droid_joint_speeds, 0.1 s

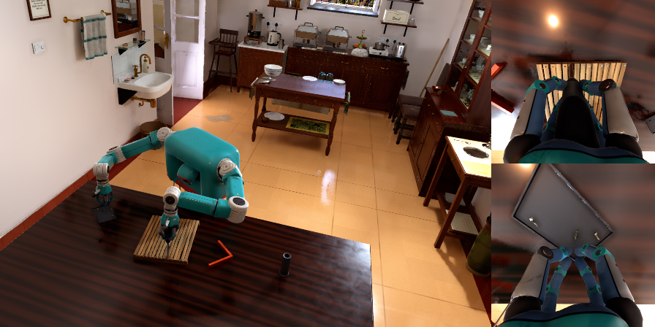R joints 58 44 -42 94 69 -105 158, 501 -233 809, 0 1 -100, -29 -96 -1, 12, tips 0 -12 123, 13 0 123, 0 13 123, -13 0 123. L joints 70 70 -49 106 -92 96 44, 480 316 915, 11 -1 -99, 99 -10 11, 22, tips 0 20 123, 19 0 122, 0 -15 121, -15 0 122. Torso joints 341. Base. Camera 1261 1415 2069, -66 -57 -49, -69 72 8

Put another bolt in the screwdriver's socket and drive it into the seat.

[0.00, 0.00, 0.00, 0.00, 0.00, 0.00, 0.00, 0.90, 0.000, 0.000, 0.000, 0.000, 0.000, 0.000, 0.000, 0.000, 0.000, 0.000, 0.000, 0.000, 0.00, 0.00, 0.00, 0.00, 0.00, 0.00, 0.00, 0.94, 0.000, 0.009, 0.000, 0.000, 0.000, 0.000, 0.000, 0.000, 0.000, 0.000, 0.000, 0.000, 0.000, 0.000, 0.000, 0.00]
